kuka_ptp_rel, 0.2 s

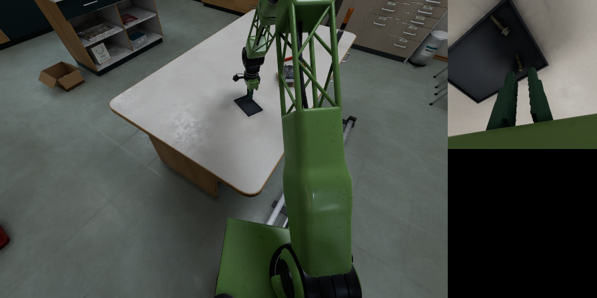R joints -15 49 97 -5 34 -92, 879 211 18, 2 -4 -100, 93 37 0, 17. Torso joints 574. Base. Head 10 55. Camera 11 207 724, 57 10 -82, 17 -98 0

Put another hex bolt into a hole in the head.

PTP_REL {A1 0.03, A2 0.15, A3 0.17, A4 -0.05, A5 -0.32, A6 0.53}
GRIP(12.6)
